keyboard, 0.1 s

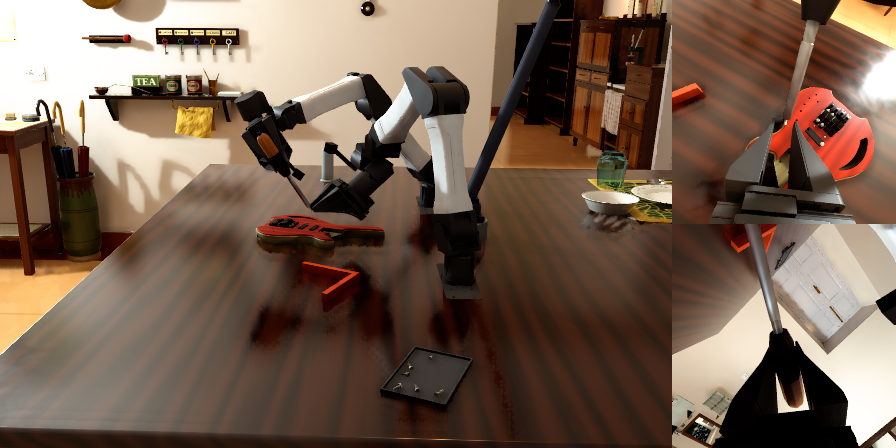R -123 308 1501, 23 11 -97, 83 -54 13, 29. L -47 409 1525, -73 64 -24, -30 2 95, 24. Camera 1262, 0 28 96, 100 -1 0

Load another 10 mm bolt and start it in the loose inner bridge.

R> a5 f1 w2 e1 j1 x10 L> r1 w1
